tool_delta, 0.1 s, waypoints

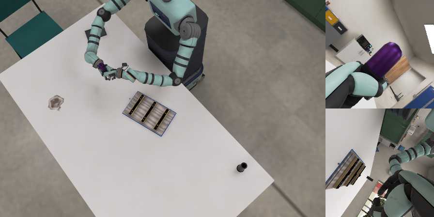R -411 1732 834, 19 32 -93, 98 0 20, 2, tips 15 28 91, 15 51 92, 5 36 62. L -449 1555 857, -68 -17 71, 73 -1 69, 0, tips 30 -53 87, 16 -28 65, 5 -26 63. Base. Camera 1909, -4 94 34, 100 5 0

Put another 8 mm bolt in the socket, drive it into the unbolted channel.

R499500499500500500499t500501500i500500500m500500500 L505499500498500500500t498489492i500491476m500487484 B500499500
